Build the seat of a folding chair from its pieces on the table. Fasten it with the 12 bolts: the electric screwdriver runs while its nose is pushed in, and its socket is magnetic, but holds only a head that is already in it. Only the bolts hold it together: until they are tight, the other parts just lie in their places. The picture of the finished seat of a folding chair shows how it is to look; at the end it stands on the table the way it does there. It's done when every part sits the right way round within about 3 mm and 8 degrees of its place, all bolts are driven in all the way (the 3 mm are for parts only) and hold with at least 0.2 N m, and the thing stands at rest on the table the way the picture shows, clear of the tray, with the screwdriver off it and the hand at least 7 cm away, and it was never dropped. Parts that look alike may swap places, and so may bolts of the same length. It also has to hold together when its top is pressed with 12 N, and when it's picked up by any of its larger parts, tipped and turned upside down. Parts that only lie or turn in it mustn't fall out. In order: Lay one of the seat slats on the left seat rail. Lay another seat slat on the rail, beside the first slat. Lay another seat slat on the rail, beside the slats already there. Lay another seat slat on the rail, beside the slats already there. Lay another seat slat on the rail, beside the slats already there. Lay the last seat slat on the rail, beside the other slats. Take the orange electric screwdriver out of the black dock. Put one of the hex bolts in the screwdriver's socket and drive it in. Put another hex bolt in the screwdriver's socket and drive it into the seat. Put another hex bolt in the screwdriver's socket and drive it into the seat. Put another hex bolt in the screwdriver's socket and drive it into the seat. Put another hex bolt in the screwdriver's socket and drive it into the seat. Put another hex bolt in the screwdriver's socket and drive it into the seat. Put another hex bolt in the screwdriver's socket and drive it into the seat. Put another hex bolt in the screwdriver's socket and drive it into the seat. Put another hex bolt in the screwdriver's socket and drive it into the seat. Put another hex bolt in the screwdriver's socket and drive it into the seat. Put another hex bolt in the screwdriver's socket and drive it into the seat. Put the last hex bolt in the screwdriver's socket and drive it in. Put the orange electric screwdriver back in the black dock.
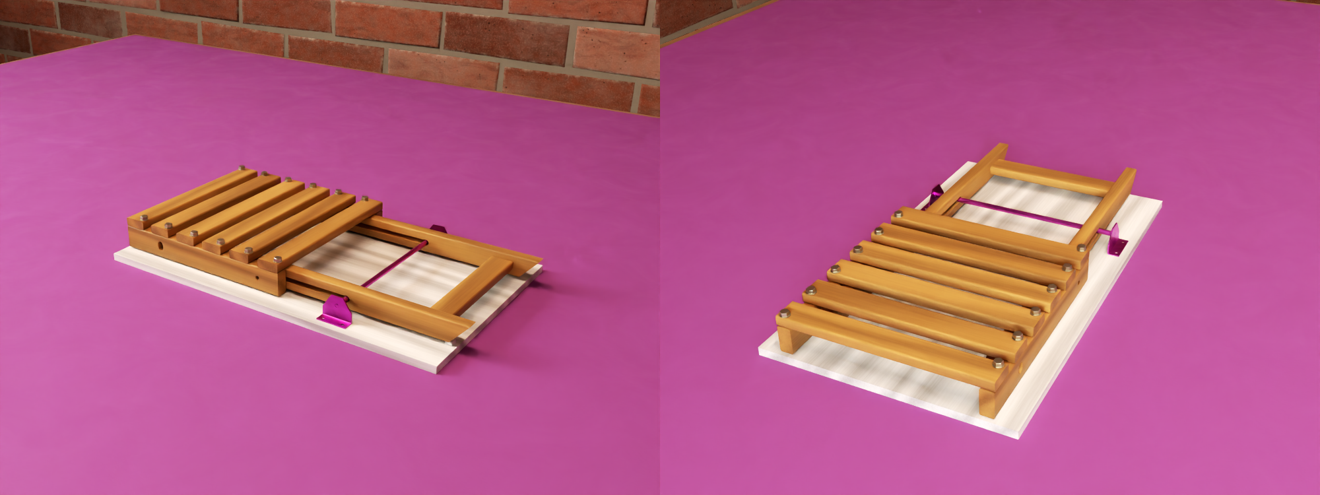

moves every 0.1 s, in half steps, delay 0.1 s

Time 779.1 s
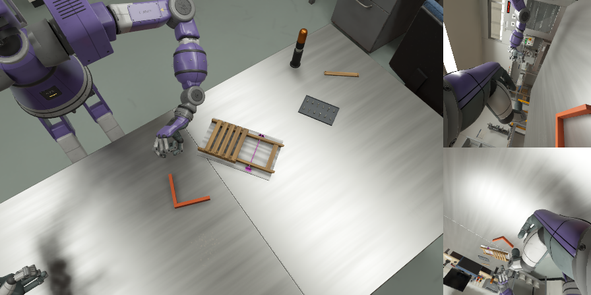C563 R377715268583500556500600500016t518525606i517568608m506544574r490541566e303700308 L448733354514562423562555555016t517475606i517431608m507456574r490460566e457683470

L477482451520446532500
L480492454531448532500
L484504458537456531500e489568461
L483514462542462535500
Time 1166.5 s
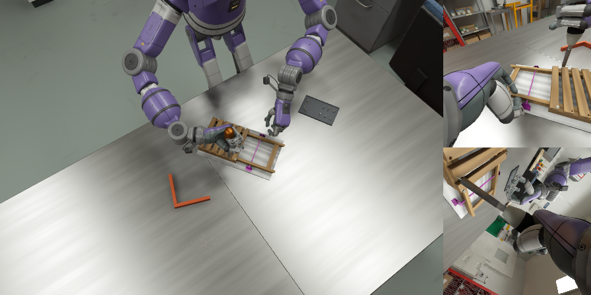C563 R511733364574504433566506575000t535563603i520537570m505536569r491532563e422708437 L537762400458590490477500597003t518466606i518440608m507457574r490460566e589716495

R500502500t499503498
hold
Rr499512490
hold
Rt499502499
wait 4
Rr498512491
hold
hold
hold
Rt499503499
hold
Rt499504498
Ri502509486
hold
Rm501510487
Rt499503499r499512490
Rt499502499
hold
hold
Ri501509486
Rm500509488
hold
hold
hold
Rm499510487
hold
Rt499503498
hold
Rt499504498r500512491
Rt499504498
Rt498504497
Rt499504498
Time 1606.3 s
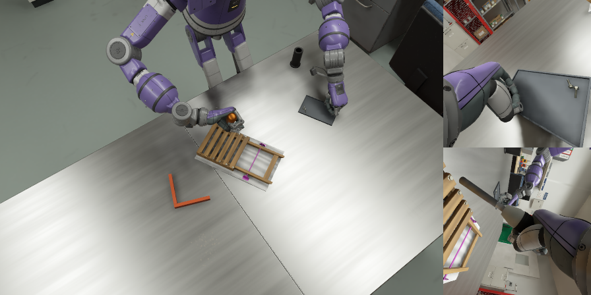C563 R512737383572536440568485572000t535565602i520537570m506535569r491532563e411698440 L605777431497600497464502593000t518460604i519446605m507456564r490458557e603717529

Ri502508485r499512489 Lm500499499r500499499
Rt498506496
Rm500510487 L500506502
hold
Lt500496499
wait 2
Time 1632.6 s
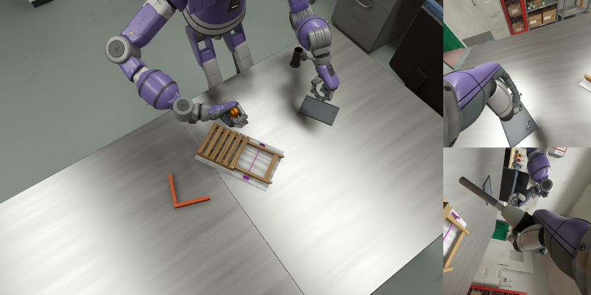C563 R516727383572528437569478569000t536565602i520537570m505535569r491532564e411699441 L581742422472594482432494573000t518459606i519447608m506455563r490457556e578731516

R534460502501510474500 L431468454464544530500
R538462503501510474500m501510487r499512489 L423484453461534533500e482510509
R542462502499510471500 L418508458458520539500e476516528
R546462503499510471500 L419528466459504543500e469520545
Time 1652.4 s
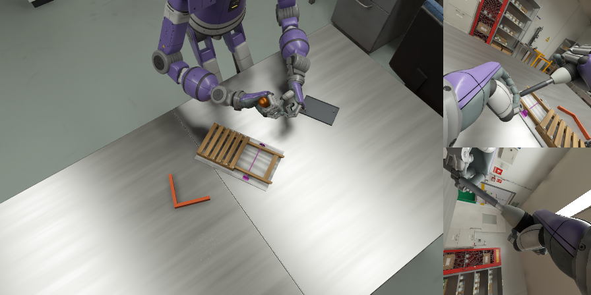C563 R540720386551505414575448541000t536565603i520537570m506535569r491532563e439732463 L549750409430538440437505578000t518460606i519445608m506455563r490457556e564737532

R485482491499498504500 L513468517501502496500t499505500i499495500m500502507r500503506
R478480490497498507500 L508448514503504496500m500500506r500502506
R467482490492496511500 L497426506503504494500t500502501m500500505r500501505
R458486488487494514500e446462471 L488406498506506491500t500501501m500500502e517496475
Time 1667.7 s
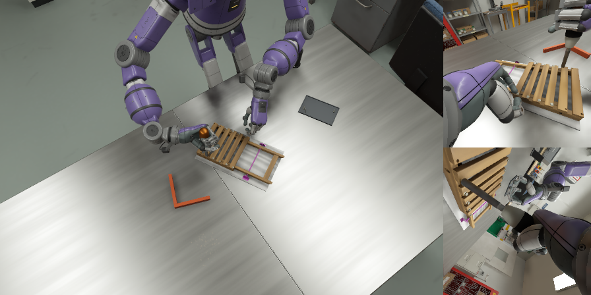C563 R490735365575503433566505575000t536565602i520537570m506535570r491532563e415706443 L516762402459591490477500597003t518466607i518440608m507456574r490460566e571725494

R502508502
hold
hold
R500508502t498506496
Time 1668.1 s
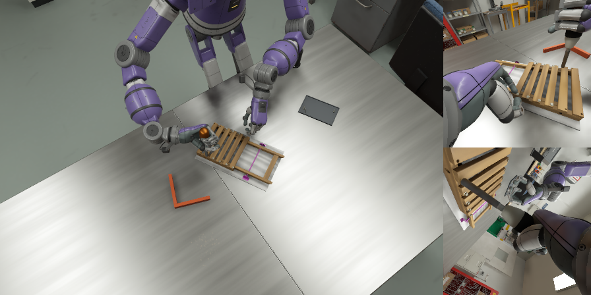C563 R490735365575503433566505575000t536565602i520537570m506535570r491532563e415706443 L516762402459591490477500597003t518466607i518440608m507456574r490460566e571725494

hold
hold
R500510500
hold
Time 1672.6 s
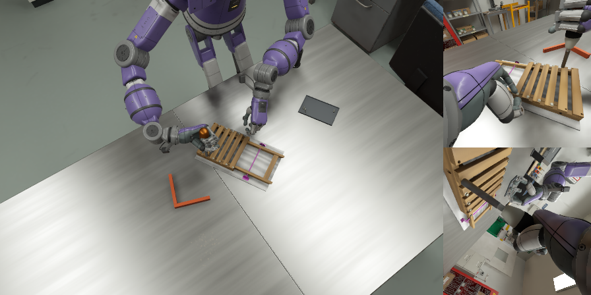C563 R490735365575503434566505575000t535565602i520537570m506535569r491532563e415705443 L516762402459591490476500597003t518466607i518440608m507456574r490460566e571725495

R507506493505500505500 L542494514503488496500
R512508490508500510500t499505497 L561492522503484493500
R517510485512500514500 L584486530506478491500e541500530
R519514483515500517500 L598482533506472489500
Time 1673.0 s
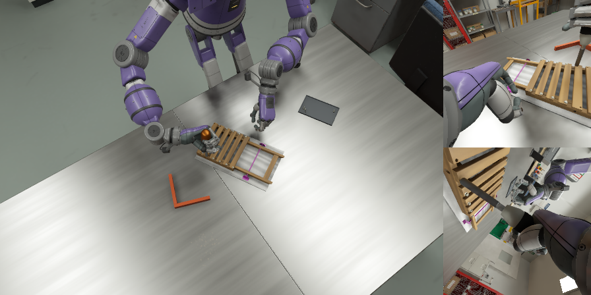C563 R493736363574515434566505575000t536565602i520537570m506535569r491532563e415702440 L531760407466593488463499593003t518466607i518440608m507456574r490460566e576726499

R522516482517502519500 L607478537509470487500
R522518482517502519500 L605480536509470487500e543492533
R519516483515500517500i501508484 L603484536509470487500
R517512483515500517500m499510487 L603488534509470487500
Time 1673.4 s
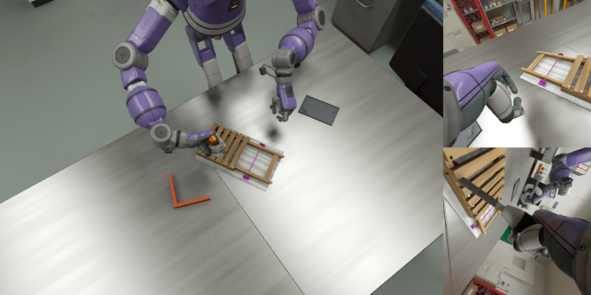C563 R496740359571530436565505576000t536565602i520537570m506535569r491532563e417699433 L550756414475596486446498584003t518466607i518440608m507456574r490460566e585724506

R515506487513500515500 L605494536509470487500
R512500490510500510500 L605498536509470487500e537488531
R507490495507500507500 L609506539507470487500
R504484499505502505500r499512490 L605516536506470489500
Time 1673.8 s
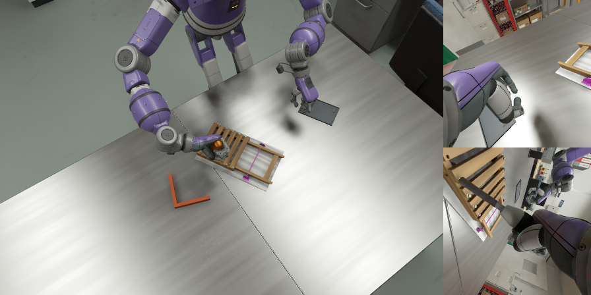C563 R499740357568541439565505576000t536565602i520537570m505535569r491532563e420697429 L576756422488598487428500569003t518466607i518440608m507456574r490460566e592722513

R502482498m500510487 L607520535508470489500
R500486500 L610520531509470487500e525486521
R498490500502500502500 L606520530509472487500
L596522530507472487500
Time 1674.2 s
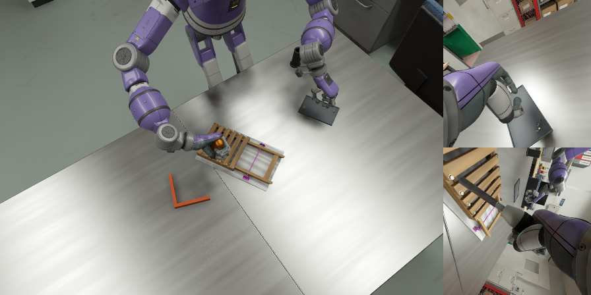C563 R499738357567542439565505575000t536565602i520537570m505535569r491532563e419695429 L595760427497600491416503555003t518466607i518440608m507456574r490460566e597720518

R500498500 L582530528506476489500
L563536522503482493500
L540540514503488494500
Rm501510487 L520540510e497502504
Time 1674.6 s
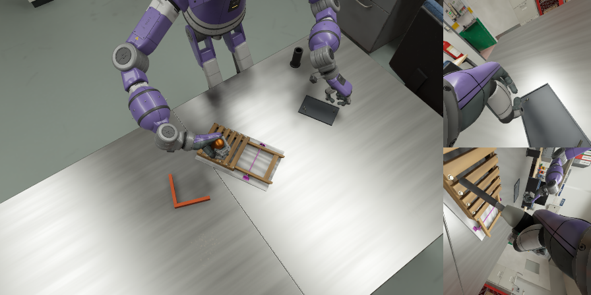C563 R499738357567542439565505576000t536565602i520537570m505535569r491532563e419695429 L610767432504600494410506543003t518466607i518440608m507456574r490460566e598720521

Rr498512490 L507534505500498498500
L504526503
L500516500
Rt498505498 L500506500
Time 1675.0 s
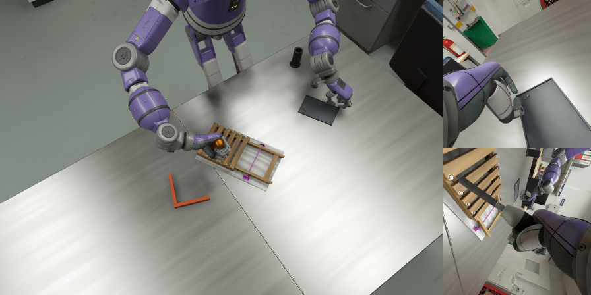C563 R499738357567542439565505576000t536565602i520537570m506535569r490532563e419695429 L611772433505600494409507542003t518466607i518440608m507456574r490460566e597721521

hold
L502500500
Rm500510487
Rt498506496r499512491
hold
Ri502508485
hold
Rr499512490
hold
hold
hold
hold
hold
hold
Rm499510487
Rt498506496
hold
hold
hold
hold
Rm500510487
hold
hold
hold
hold
hold
hold
Rm501510487
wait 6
Ri501508485m500510487
hold
hold
hold
hold
L498500500
L496504497498498498500
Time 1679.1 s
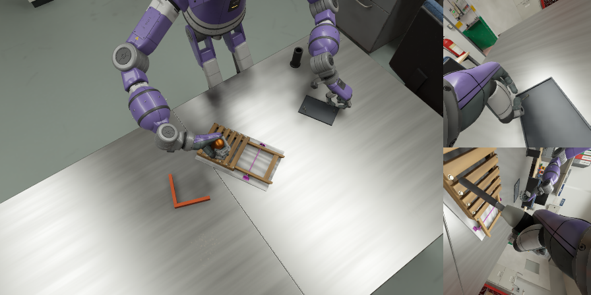C563 R499738357567542439565505576000t536565602i520537570m506535569r491532564e419695429 L611772433505600494409507542003t518466607i518440608m507456574r490460566e597721521

Rm499510487 L495506495
Rr499512489 L495508493499498496500
L495508493497498495500
L495510493497496495500
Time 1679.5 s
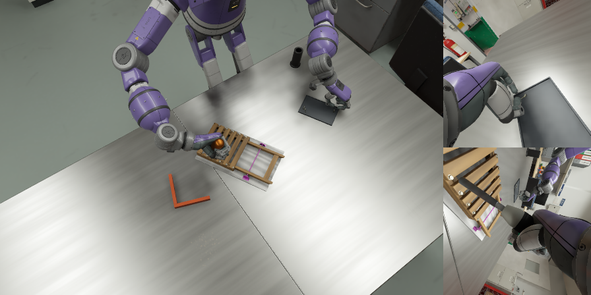C563 R499738357567542439565505576000t536565602i520537570m505535569r491532563e419695429 L610774432507600493409509541003t518466607i518440608m507456574r490460566e595722520

L495512495499498496500
Rr499512490 L498512498
Rm500510487 L500512500
L502512500
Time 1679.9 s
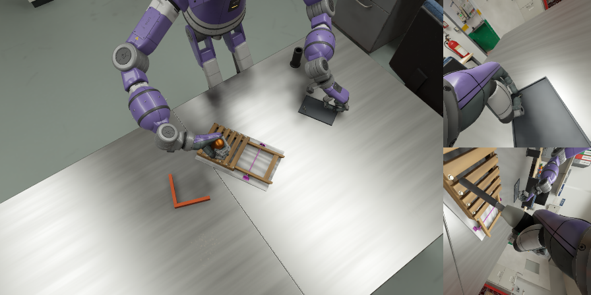C563 R499738357567542439565505576000t536565602i520537570m505535569r491532563e419695429 L610776431509599492409512540003t518466607i518440608m507456574r490460566e594723519

L500512500
L498498500
Li500500502
hold
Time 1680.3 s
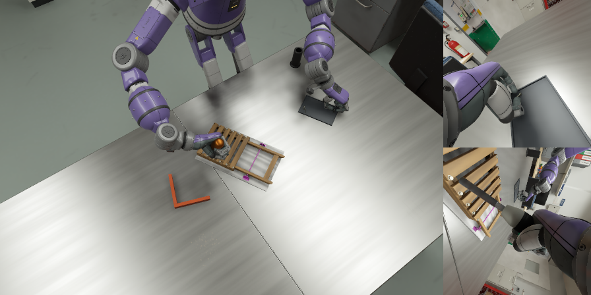C563 R499738357567542439565505576000t536565602i520537570m505535569r491532563e419695429 L609776431509599492409512540003t517466606i518440607m507456574r490460566e594723519

Rm501510487
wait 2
Li500501500
Lt500499499i500502499
L502502500500498500500t500498499i500503499m500500498r500499498
Lm500500497r500500497
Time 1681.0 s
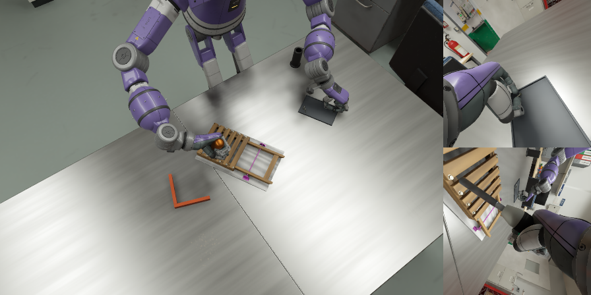C563 R499738357567542439565505576000t536565602i520537570m506535569r491532563e419695429 L610776431509599492409512539001t518465606i518442607m507456574r490460565e594723519

Ri502508485m500510487 Lm500500497r500500497
Lt500499500m500500497r500500497
Li500501500m500500497r500499498
Lt500499500
Li500501500
Lt500499500
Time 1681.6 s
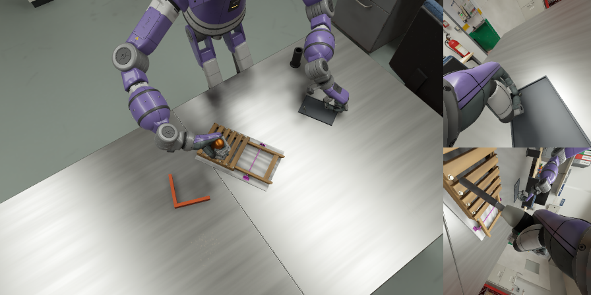C563 R499738357567542439565505576000t536565602i520537570m505535569r491532563e419695429 L610777431509599492409512539000t518462606i519445607m507456568r490459561e593723519

Lt500499500i500501500
Rm499510487 Lt500498500
Li500501500
Li500501500
Li500501500
L498500500t500499499
L496500497i500501499
L497500495
Rm500510487r498512491 L498500491i500501500
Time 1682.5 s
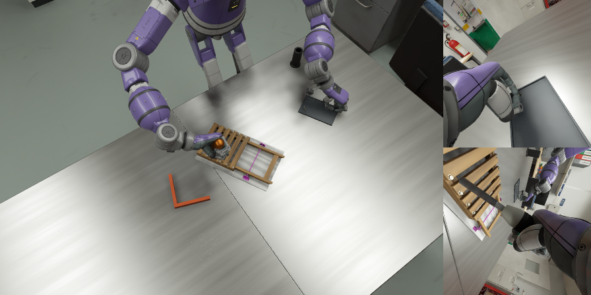C563 R499738357567542439565505576000t536565602i520537570m505535569r491532563e419695429 L609777430509599492409512539000t518460605i519446607m507456568r490459561e593723518

L496500491
L491500492
L489500494i500501500
Rr499512490 L487500493t500499500
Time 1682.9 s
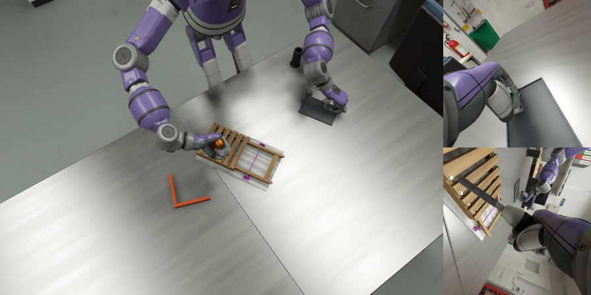C563 R499738357567542439565505576000t536565602i520537570m505535569r490532564e419695429 L607776428509599492409512539000t518460605i519446607m507456568r490459561e592723517

L504500503
hold
Rm501510487
Lt500499500
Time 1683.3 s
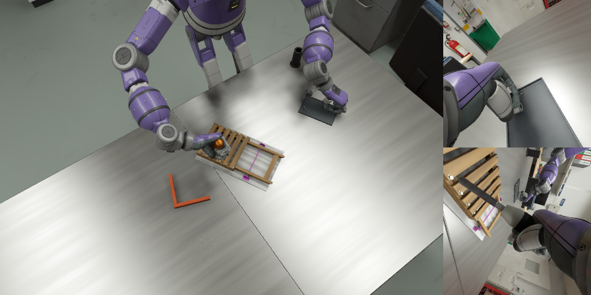C563 R499738357567542439565505576000t536565602i520537570m506535569r491532564e419695429 L608776429509599492409512539000t518460605i519447607m507456568r490459561e592723517

hold
Li500501499
hold
Rr499512490 L502500502
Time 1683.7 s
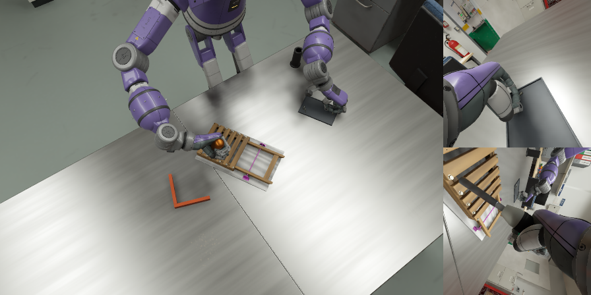C563 R499738357567542439565505576000t536565602i520537570m506535569r491532564e419695429 L608776429509599492409512539000t518460605i519447607m507456568r490459561e592723517

L500500502i500501500
Rm500510487 L494500499
L491500494
L489500494
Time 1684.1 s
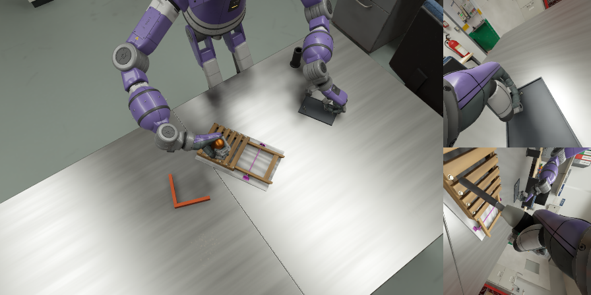C563 R499738357567542439565505576000t536565602i520537570m506535569r491532564e419695429 L607777428509599492409512539000t518460605i519447607m507456568r490459561e592724517

L489500494
Ri501508485 L487500493
L489500494
Rm499510487 L489500496
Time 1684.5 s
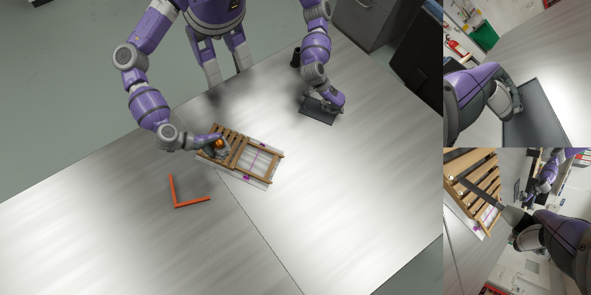C563 R499738357567542439565505576000t536565602i520537570m506535569r491532564e419695429 L605777427509599492409512539000t518460605i519447607m507456568r490459561e590724515

hold
L496500499
hold
L500496502t500503501i500497500m500500502r500500502
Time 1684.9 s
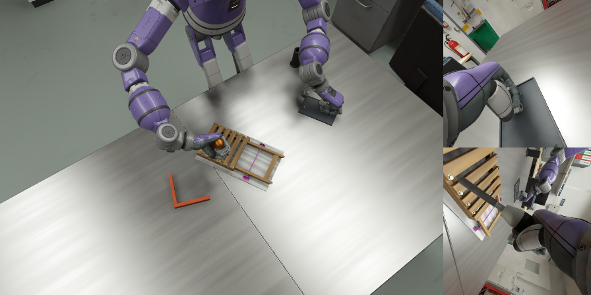C563 R499738357567542439565505576000t536565602i520537570m505535569r491532564e419695429 L604776427509599492409512539000t518460605i519447607m507456568r490459561e590725515

L501492504t500506501i499494500m499500505r500501504
L504488509t500506501i499494501m499500505r500501505
Rm500510487 L506486511
L504484511i500498500m500500502
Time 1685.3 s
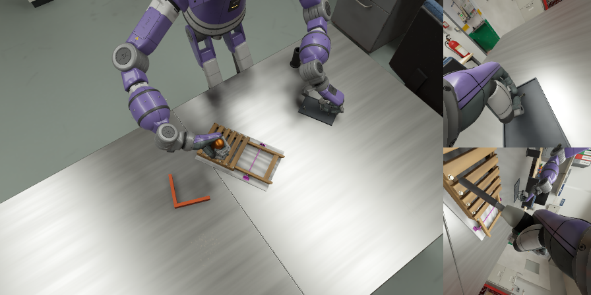C563 R499738357567542439565505576000t536565602i520537570m505535569r491532564e419695429 L605774428509599492409512539002t518465606i518441608m506456573r490460566e591724516

L503490507
hold
hold
Rm501510487
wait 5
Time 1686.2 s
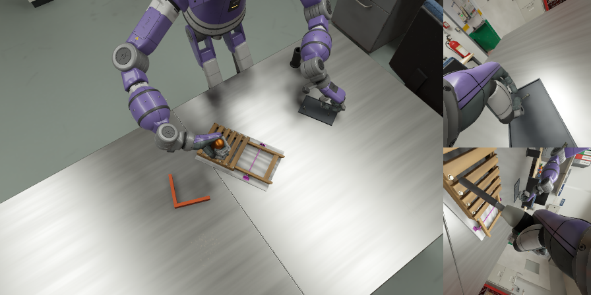C563 R499738357567542439565505576000t536565602i520537570m505535569r491532563e419695429 L605773429509599492409512539003t518466606i518440608m506456575r490460566e591724517

hold
hold
hold
Ri502508485m500510486
hold
hold
hold
hold
hold
Rm499510487r499512489
hold
hold
hold
Rr499512490
hold
Rm500510487
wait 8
Rm501510487
hold
hold
L498500500500502500500
L497502495500506502500
L498506491501508504500
Rm500510487 L498508491501508504500
